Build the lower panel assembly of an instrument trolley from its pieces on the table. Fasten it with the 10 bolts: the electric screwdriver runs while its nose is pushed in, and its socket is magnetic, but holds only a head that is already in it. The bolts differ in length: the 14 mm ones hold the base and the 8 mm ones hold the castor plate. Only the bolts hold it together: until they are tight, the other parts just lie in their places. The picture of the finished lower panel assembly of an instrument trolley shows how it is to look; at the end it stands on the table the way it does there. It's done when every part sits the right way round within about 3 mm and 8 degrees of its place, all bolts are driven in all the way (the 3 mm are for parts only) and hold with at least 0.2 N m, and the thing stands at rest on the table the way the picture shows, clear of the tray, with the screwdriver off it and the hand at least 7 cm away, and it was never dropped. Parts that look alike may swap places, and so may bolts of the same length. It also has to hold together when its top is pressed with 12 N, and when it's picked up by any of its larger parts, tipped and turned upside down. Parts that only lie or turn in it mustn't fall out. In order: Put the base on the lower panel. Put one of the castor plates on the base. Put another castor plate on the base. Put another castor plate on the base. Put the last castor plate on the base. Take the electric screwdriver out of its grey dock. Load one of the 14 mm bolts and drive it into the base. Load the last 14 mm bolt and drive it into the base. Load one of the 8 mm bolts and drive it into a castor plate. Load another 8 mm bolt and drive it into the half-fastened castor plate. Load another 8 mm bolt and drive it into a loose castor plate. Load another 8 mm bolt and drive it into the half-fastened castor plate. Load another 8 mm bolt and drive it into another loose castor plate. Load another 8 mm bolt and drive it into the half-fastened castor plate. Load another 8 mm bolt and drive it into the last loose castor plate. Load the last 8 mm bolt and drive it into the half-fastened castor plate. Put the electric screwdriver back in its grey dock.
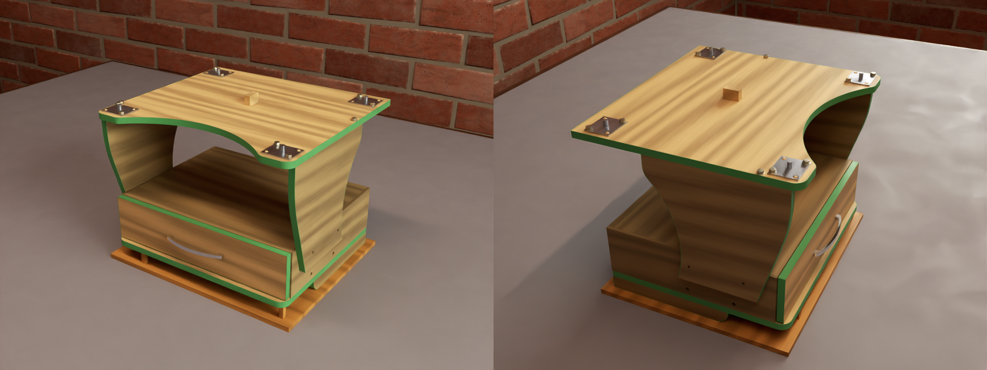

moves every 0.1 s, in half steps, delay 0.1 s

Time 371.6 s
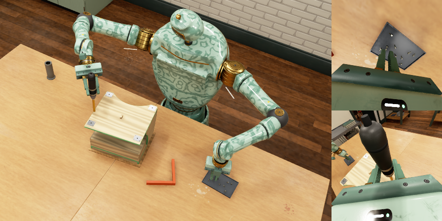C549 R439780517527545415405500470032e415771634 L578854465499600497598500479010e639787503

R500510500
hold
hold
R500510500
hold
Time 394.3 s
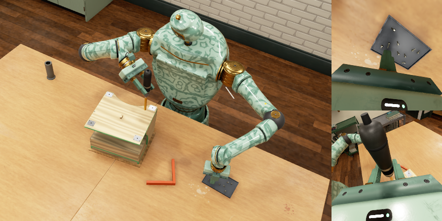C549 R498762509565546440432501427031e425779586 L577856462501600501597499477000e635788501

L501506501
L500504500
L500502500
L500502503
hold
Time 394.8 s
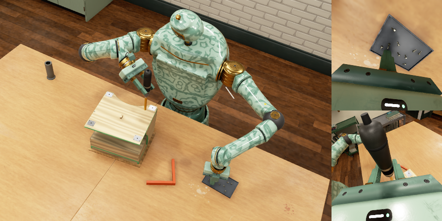C549 R498762509565546440432501427031e425779586 L577858462501600501597499477000e635788501

hold
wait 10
L502498504
L500498508
L501498511
L502498510
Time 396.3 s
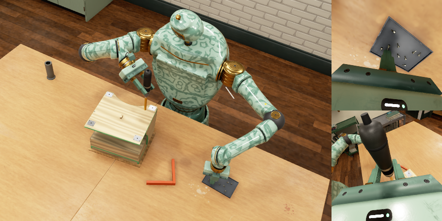C549 R498762509565546440432501427031e425779586 L577858463501600501597500477000e635788501

L503498511
L505498512
L505500512
L503500511
L503500511
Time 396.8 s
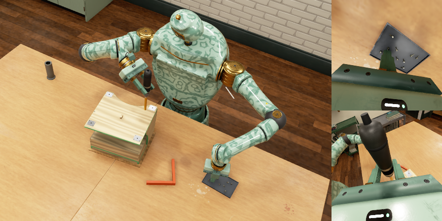C549 R498762509565546440432501427031e425779586 L578858465501600500597499477000e637788502

L505500512
L505500512
L503500511
L502498510500500500514
L502488507500500500506
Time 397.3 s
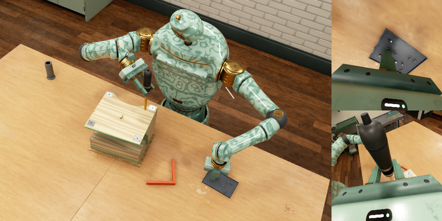C549 R498762509565546440432501427031e425779586 L578858468501600500597500477000e639788503

L502472504500500500494
L499456501
L499446499500500500503
L500444497
L501446499
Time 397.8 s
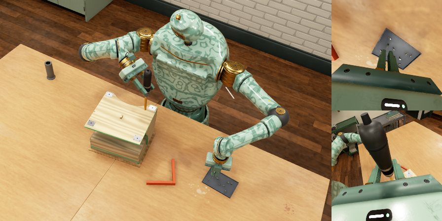C549 R498762509565546440432501427031e425779586 L578848468501600500597500477007e640785504

L501458499
L500472500
L500486500
L500494500500500500505
hold
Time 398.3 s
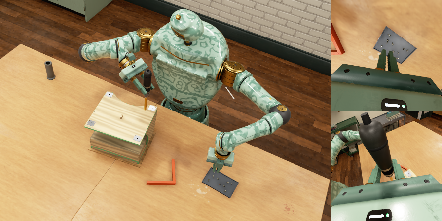C549 R498762509565546440432501427031e425779586 L578841468501600500597500477008e640782504

L499498501500500500497
hold
L501498501
hold
hold
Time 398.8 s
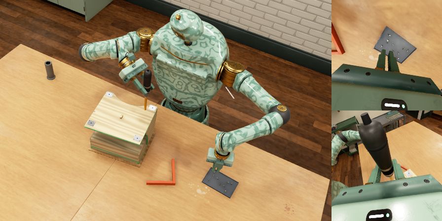C549 R498762509565546440432501427031e425779586 L578840468501600501597500477009e640782504

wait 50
L499500501
L499504501
L500510503499502501500
L503516503497504500500
L504520504496504502500
L504522504496504502500
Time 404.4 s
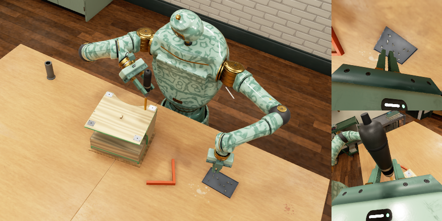C549 R498762509565546440432501427031e425779586 L578843468500600500597500475009e640783504

L503526503
L500530503497502500500
L500532503
L500532503
L500524503
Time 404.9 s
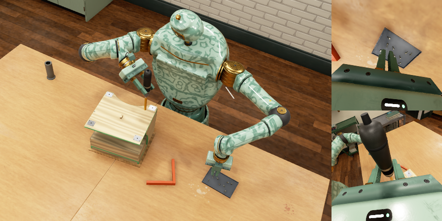C549 R498762509565546440432501427031e425779586 L579850469500600497596499473009e641786504

L500514503
hold
hold
L500498500
hold
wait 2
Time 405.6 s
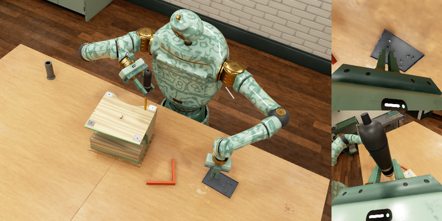C549 R498762509565546440432501427031e425779586 L579854469500600497596500473009e641787504

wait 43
L501500501
L502502504
L502504504
L499506501
L499510499
L500510500
